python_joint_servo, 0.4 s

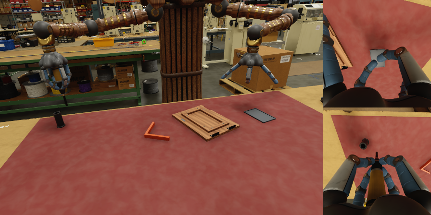R joints 91 80 -82 76 81 -93 -62, 512 -833 249, 5 4 -100, 71 71 6, 25, tips 0 -22 178, 21 0 178, 0 22 177, -21 1 178. L joints 57 82 -102 121 77 -84 30, 568 229 170, 0 0 -100, -81 58 0, 5, tips 0 12 163, 146 0 157, 0 -12 163, -146 0 157. Torso joints 359. Base. Camera 1594 -454 589, -89 13 -44, 17 98 -5
right.servo_j([1.590, 1.396, -1.427, 1.320, 1.413, -1.628, -1.074])
right.gripper.move(0.025)
right.move_thumb(0.000, -0.022, 0.178)
right.move_index(0.021, 0.000, 0.178)
right.move_middle(0.000, 0.022, 0.177)
right.move_ring(-0.021, 0.001, 0.178)
left.servo_j([0.989, 1.429, -1.774, 2.103, 1.344, -1.467, 0.517])
left.gripper.move(0.005)
left.move_thumb(0.000, 0.012, 0.163)
left.move_index(0.146, 0.000, 0.157)
left.move_middle(0.000, -0.012, 0.163)
left.move_ring(-0.146, 0.000, 0.157)
torso.move(0.359)
base.move(0.000, 0.000, 0.000)

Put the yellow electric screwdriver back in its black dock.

right.servo_j([1.579, 1.426, -1.440, 1.178, 1.393, -1.598, -1.195])
right.gripper.move(0.010)
right.move_thumb(-0.004, 0.005, 0.159)
right.move_index(-0.001, 0.001, 0.165)
right.move_middle(0.001, -0.008, 0.158)
right.move_ring(0.019, -0.008, 0.146)
left.servo_j([0.990, 1.432, -1.768, 2.105, 1.349, -1.470, 0.516])
left.move_index(0.146, 0.000, 0.158)
torso.move(0.355)
